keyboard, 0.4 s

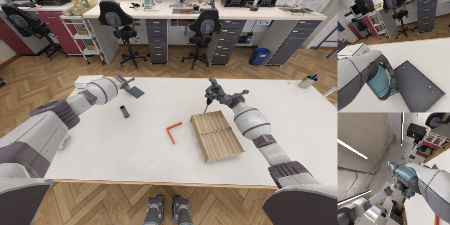R 211 446 427, -69 -28 -67, -64 -17 74, 0, tips 86 116 98, 31 47 91, 7 37 75. L -372 747 784, 15 98 9, 59 -2 -81, 2, tips 24 -42 133, 27 -75 136, 9 -54 93. Base. Camera 763, 0 81 59, 100 0 0

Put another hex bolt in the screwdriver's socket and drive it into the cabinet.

R> r2
